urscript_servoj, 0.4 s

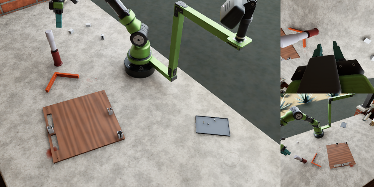R joints 46 33 -31 83 9 91 -85, 246 -403 170, 28 16 -95, -41 -87 -27, 38. Camera 659 857 970, -41 -54 -74, -79 61 0
servoj([0.7976, 0.5761, -0.5482, 1.4494, 0.1626, 1.5848, -1.4860])
rq_move(152)

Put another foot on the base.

servoj([0.7441, 0.6263, -0.6757, 1.4310, 0.1625, 1.5657, -1.1095])
